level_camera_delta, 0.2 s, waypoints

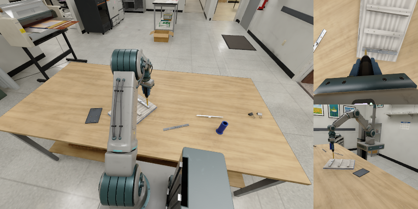R -75 612 692, 0 100 0, -87 0 50, 30. Base. Head -80 47. Camera 784, 0 73 68, 100 0 0

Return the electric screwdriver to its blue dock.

R503488505500500500490 B500500500
